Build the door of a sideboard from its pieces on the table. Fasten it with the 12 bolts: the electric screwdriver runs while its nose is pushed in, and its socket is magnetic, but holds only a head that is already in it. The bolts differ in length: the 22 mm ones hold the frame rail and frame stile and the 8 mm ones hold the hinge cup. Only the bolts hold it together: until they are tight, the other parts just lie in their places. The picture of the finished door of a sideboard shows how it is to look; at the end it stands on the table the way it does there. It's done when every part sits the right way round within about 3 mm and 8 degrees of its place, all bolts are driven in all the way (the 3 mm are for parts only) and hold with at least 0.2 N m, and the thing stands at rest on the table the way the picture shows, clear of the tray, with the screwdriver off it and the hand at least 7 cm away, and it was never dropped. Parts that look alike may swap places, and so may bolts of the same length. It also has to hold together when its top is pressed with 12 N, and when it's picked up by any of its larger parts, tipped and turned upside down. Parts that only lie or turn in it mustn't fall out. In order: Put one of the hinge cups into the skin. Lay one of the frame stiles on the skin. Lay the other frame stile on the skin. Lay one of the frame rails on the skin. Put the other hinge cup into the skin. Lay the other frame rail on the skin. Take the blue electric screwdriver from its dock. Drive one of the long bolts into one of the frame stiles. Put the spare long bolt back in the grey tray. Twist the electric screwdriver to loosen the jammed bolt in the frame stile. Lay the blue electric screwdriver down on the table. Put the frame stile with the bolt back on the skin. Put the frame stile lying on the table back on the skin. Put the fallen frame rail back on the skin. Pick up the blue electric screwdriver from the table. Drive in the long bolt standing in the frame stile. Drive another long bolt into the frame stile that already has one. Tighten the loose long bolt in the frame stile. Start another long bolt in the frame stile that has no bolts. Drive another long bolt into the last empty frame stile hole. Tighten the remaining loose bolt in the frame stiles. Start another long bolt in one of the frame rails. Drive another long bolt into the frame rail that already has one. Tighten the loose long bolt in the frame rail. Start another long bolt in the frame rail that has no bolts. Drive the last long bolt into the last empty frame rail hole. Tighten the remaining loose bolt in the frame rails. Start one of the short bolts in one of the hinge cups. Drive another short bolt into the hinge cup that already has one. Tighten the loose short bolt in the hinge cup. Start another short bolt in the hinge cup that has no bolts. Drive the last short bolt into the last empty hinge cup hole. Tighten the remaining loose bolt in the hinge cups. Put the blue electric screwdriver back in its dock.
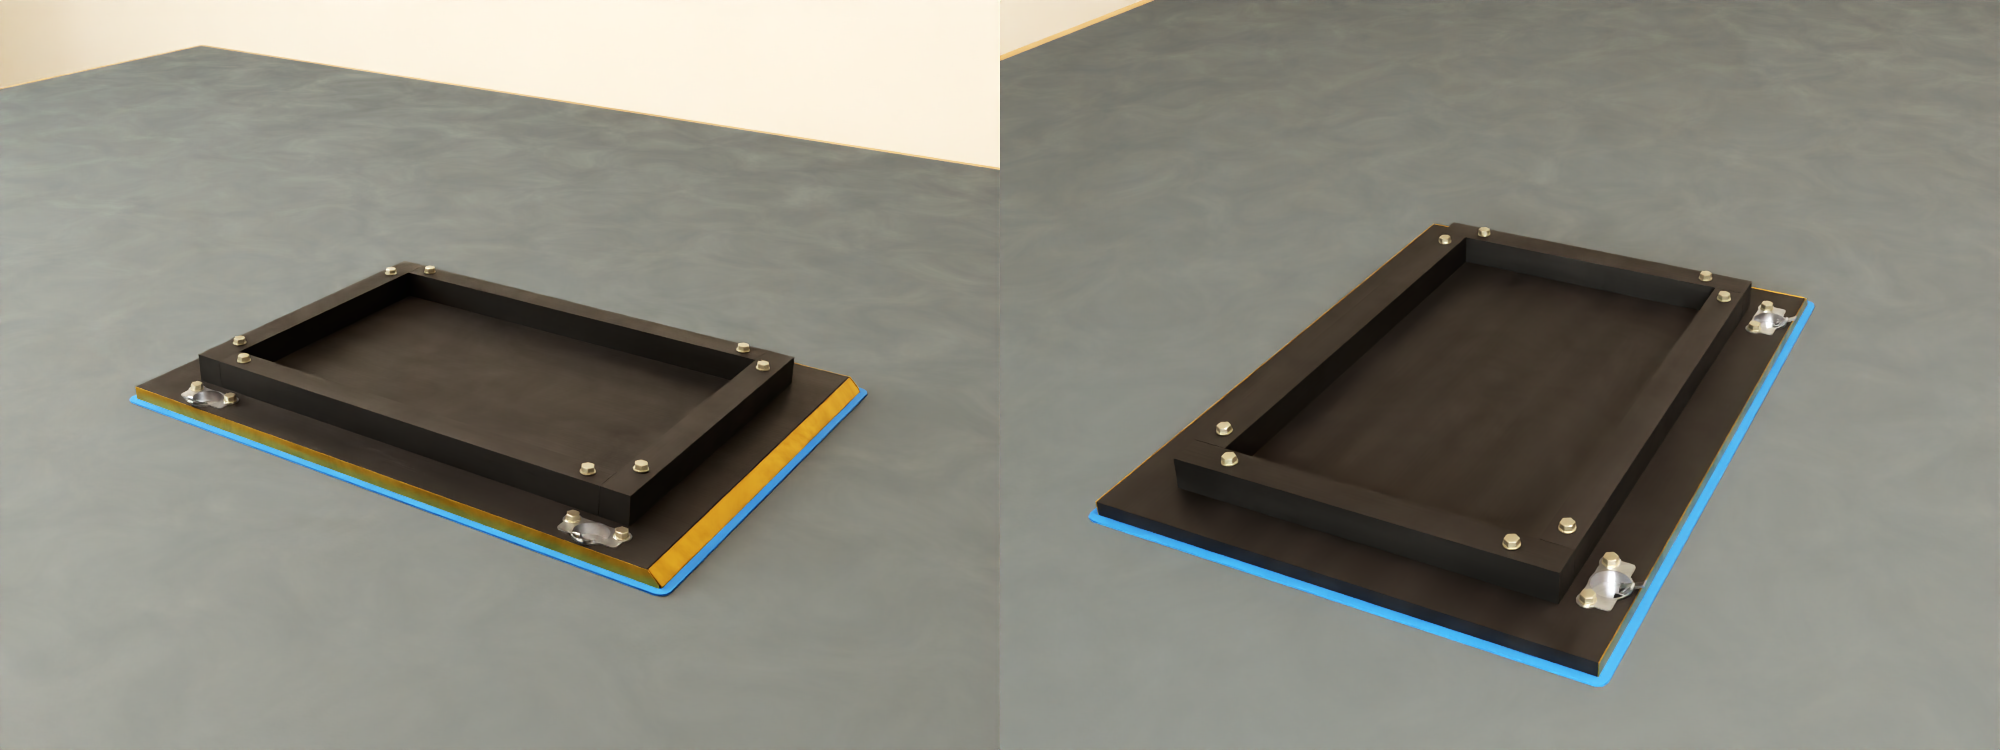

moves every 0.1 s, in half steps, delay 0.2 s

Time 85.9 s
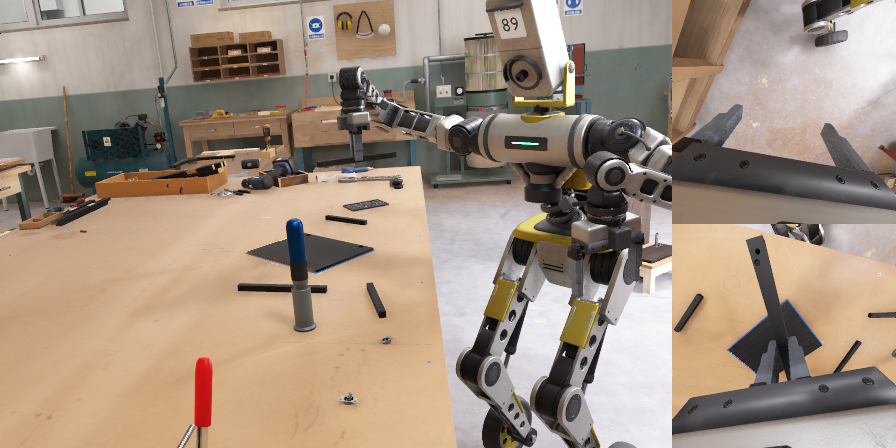C515 R513560662500600499527499404014e540537716 L614604507506600506597493523110e681576509

L500500500 B500500416
R502500499502498499500 L503498497 B500500418
B500500420
R500498500500498500500 L506498498 B500500424
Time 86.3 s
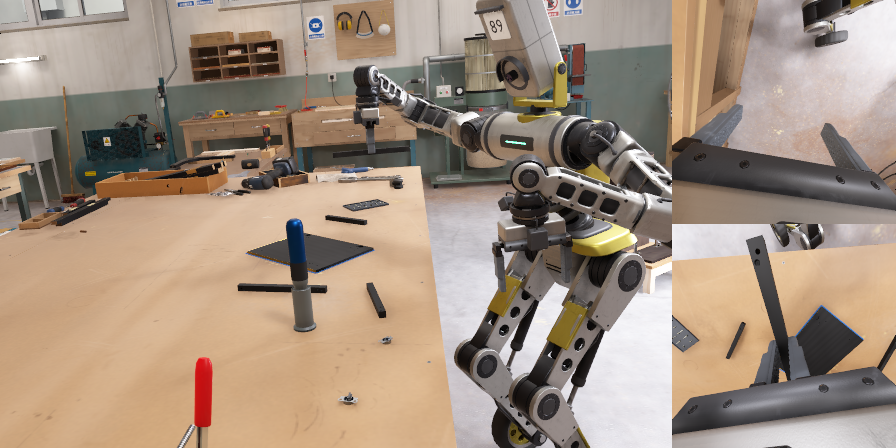C515 R526560691500600499501499400014e566538737 L584604516507600505600493497110e650576501

R500496500500498500500 L507496496497500500500 B500500427
R502496499500496500500 L508496493 B500500431
R500496497 L501486492497500505500 B500500436
R500496497502496499500 L495472488498498510500 B500500441
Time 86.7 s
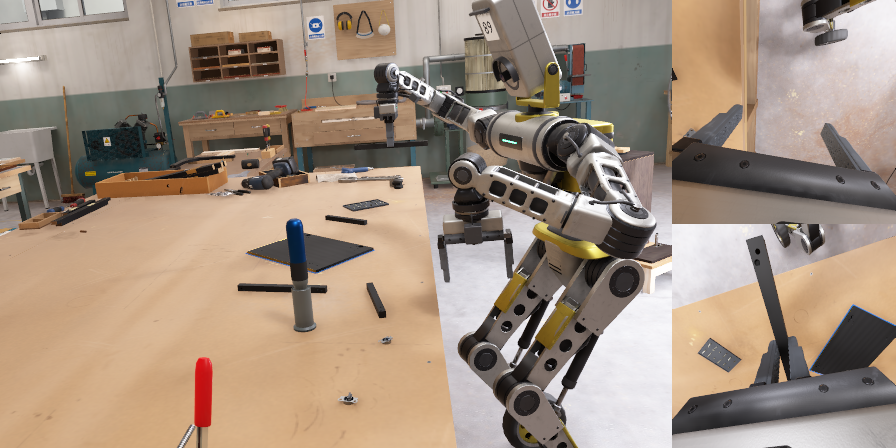C515 R541560711500600499483499401014e592537750 L564603528508600502597493478110e622575501

R500496497502496499500 L490462485499496514500 B500500446
R500496497500496500500 L500476484499494508500e512492492 B500500451
R500496497500494500500 L512494484500494503500 B500500458
R500494497500494500500 L517502483500494500500e523502493 B500500464
